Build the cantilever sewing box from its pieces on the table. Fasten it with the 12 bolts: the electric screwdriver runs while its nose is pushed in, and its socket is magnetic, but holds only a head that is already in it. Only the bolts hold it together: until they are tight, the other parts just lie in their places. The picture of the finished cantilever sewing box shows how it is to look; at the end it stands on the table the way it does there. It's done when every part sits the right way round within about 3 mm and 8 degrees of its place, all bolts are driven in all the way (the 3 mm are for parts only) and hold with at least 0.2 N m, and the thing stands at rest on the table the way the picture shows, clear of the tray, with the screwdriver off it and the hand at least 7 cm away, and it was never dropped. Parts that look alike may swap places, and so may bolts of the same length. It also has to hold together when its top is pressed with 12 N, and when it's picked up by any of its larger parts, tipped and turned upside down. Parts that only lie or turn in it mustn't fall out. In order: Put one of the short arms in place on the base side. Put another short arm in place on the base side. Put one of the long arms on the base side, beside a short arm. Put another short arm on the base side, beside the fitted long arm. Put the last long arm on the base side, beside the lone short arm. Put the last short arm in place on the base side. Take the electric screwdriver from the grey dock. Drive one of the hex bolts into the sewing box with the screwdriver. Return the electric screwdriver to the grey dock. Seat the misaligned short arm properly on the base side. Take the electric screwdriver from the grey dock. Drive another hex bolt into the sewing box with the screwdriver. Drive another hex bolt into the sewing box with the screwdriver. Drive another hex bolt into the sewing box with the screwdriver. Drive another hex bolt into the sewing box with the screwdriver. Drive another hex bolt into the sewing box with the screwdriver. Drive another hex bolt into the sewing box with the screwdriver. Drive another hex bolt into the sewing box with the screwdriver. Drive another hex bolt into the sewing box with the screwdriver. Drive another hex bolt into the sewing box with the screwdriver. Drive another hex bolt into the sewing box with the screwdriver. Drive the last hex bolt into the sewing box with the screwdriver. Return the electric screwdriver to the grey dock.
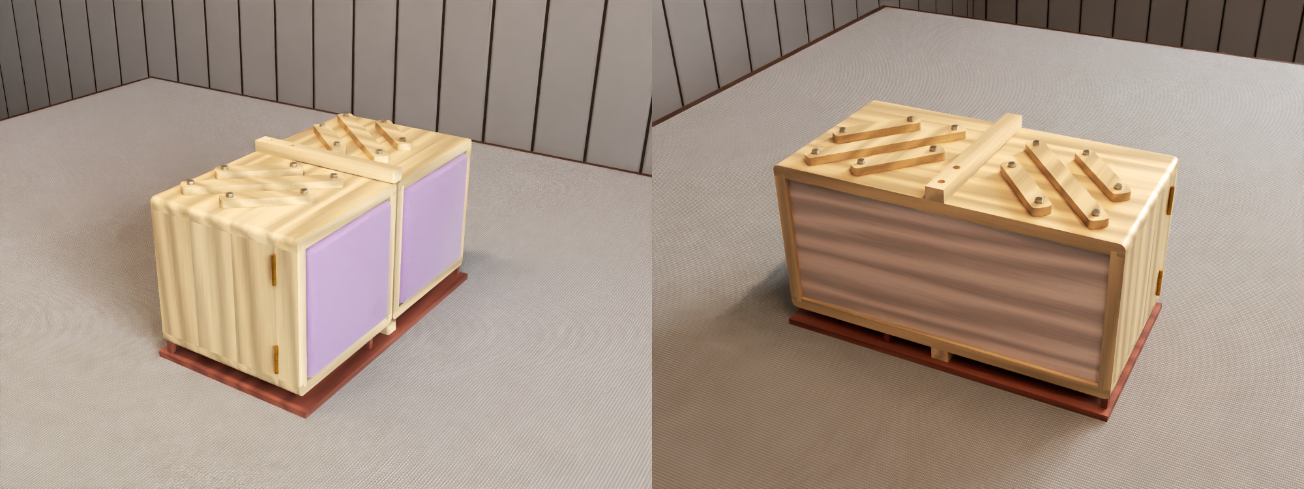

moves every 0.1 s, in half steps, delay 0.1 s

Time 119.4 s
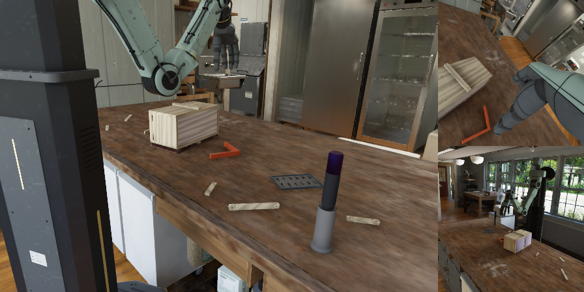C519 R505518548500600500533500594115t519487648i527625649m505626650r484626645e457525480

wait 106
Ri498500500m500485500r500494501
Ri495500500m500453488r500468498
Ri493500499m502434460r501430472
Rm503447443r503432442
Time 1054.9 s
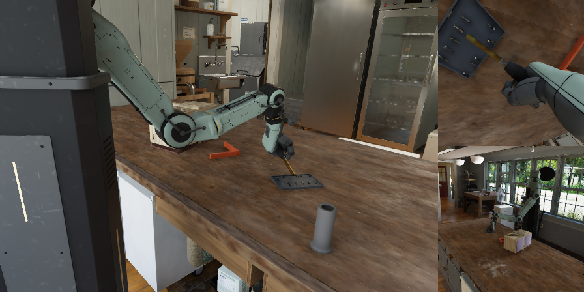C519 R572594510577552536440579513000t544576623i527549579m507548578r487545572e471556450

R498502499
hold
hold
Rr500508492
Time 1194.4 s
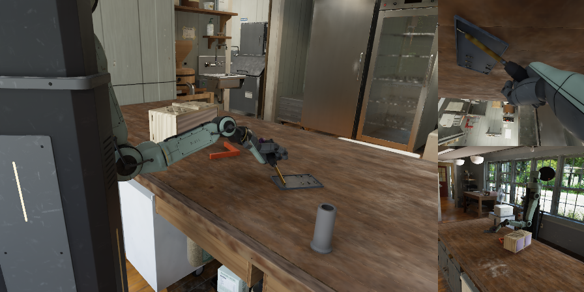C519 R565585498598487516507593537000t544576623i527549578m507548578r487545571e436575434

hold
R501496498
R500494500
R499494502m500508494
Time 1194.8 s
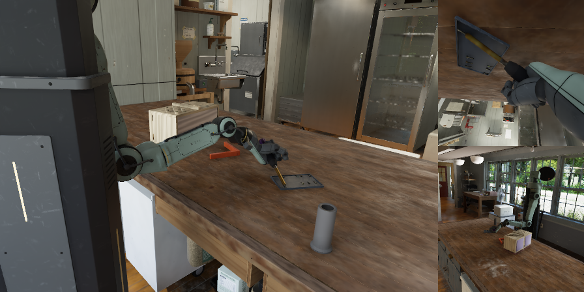C519 R565585497598487515507593537000t544576623i527549578m508548578r487545571e436575434

R498494503
R496494507
R495492508m499507493
R497490508
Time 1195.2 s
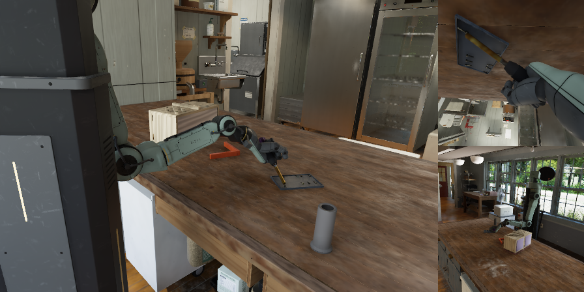C519 R565584498598487516507593537000t544576623i527549578m507548578r487545571e436575435

R499490506
R497492508i501507492
R496494507
Rm500508494
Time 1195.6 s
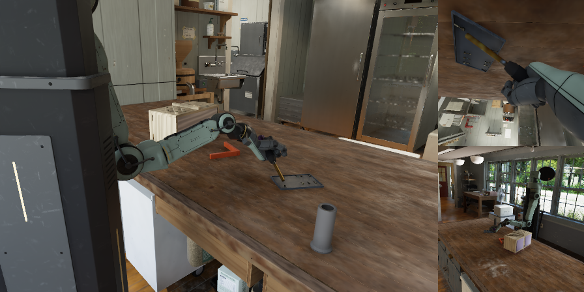C519 R564583500598487516507593537000t544576623i527549578m507548578r487545571e437575435

hold
R500498500
hold
Rr499507495
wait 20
Rm501507493r500507494
hold
hold
hold
hold
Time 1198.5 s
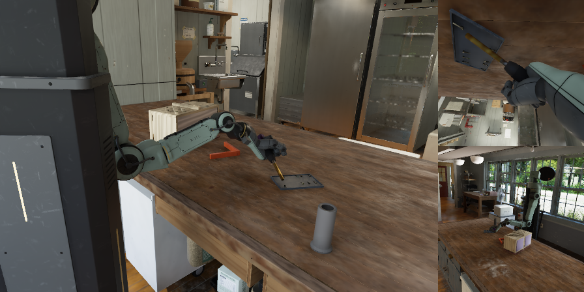C519 R564582500598487516507593537000t544576623i527549578m507548578r487545570e437575435

Rm500508494
hold
Rm499508494
hold
hold
hold
Rr499508495
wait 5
R499502497498502499500
R501506494499502497500
R501510494499502497500
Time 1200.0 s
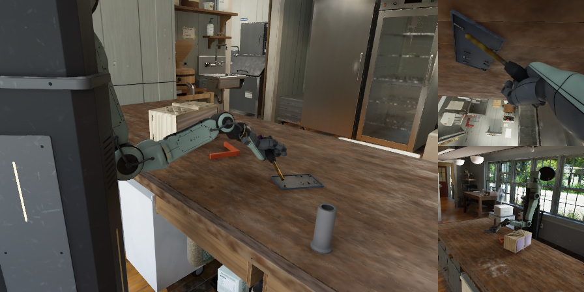C519 R564583500598486515508593537000t544576623i527549578m507548578r487545571e437575435

R500510496499502497500
R499508497r499507494
hold
R500500500
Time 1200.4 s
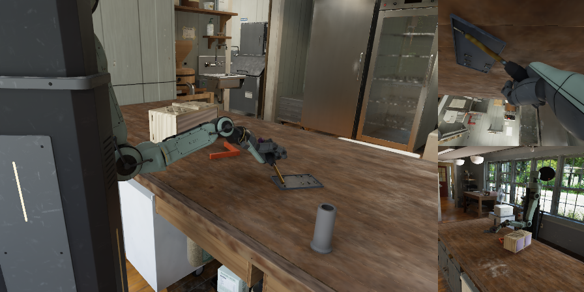C519 R564585499598484514510592537000t544576623i527549578m507548578r487545571e436575435

Rm500507493
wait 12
Rm501508494
hold
hold
Rm500508494
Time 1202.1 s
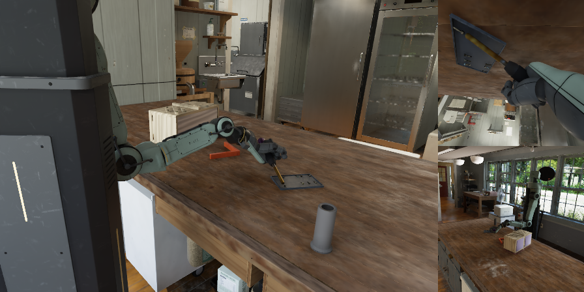C519 R564585499598484514510592537000t544576623i527549578m507548578r487545571e436575435

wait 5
Rm499508494
hold
hold
hold
hold
Rr500508495
hold
hold
Rm500507493
hold
hold
hold
hold
Rr499507494
hold
Ri500507492
R498496499
R498494496
R499494494
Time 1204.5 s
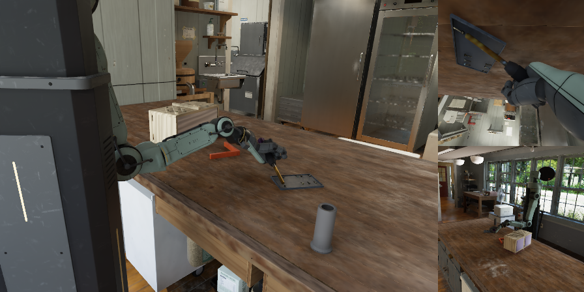C519 R564585499598484514510592537000t544576623i527549578m507548578r487545571e436575435

R500496496
R500498496
R500500496
R500500496
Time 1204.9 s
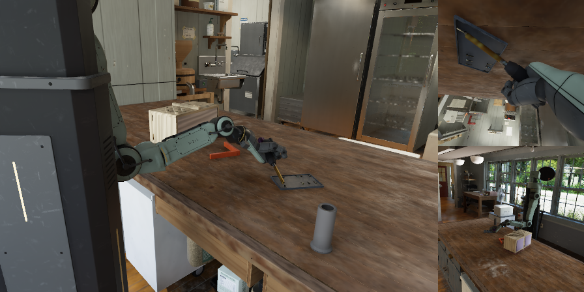C519 R564584498598484514510592537000t544576623i527549578m507548578r487545571e435575434

R501502498i501507492m501508494
R501502498
hold
R500500500
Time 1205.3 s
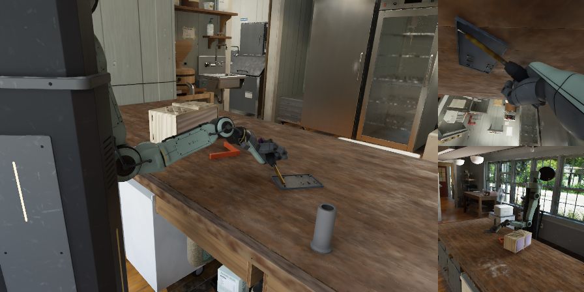C519 R565584497598484514510592537000t544576623i527549578m507548578r487545571e435575434

R499498506
R496498510499498506500m500508494
R500500507497496512500
R502502504497494517500
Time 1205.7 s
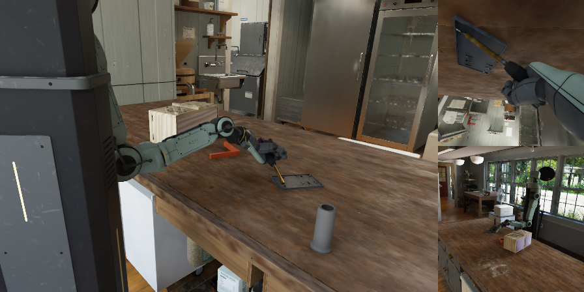C519 R564585498598485515509593536000t544576623i527549578m508548578r487545571e436575434

R502504501497494517500
R501504498497494512500m499507493
R501502498
R501500498
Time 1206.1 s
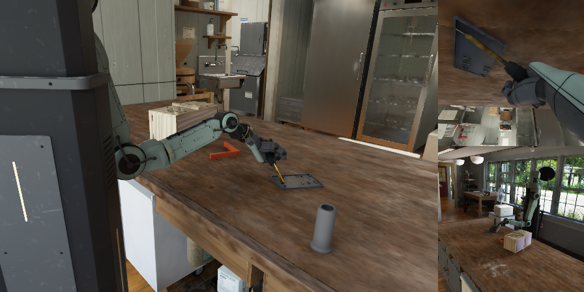C519 R565586499598496519498594535000t544576623i527549578m507548578r487545571e438574435

R501502498
R501502498i501506492r499507495
R502500497499500502500
R500500500m500508494
